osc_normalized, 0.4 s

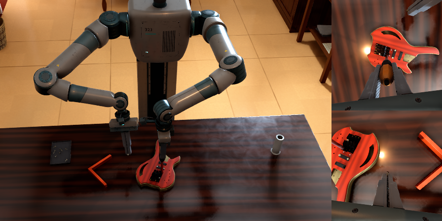R 533 -176 69, 37 10 -92, -13 -98 -16, 2. L 640 -23 174, 0 0 -100, -100 -2 0, 27. Base. Camera 1805 -134 1547, -72 7 -69, 8 100 3

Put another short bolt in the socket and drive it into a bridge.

[0.051, 0.500, -0.016, -0.137, -0.186, 0.363, 0.99, 0.000, 0.003, -0.009, 0.000, 0.000, 0.000, 1.00, 0.000, 0.000, 0.000]
